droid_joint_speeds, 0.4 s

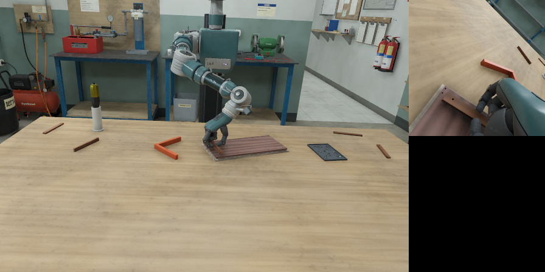R joints 82 0 -104 53 61 -95 128, 653 -3 19, 3 0 -100, 33 -94 1, 3, tips 17 35 106, 18 60 108, 6 45 63, -10 43 56, -22 42 51. Torso joints 613. Base. Camera 1759 -69 527, -92 2 -38, 0 100 4

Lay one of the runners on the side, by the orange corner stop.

[-0.01, 0.01, 0.01, -0.01, -0.02, 0.04, 0.02, 1.00, 0.000, 0.000, 0.000, 0.000, 0.000, 0.000, 0.000, 0.000, 0.000, 0.000, 0.000, 0.000, 0.000, 0.000, 0.000, 0.000, 0.000, 0.000, 0.000]
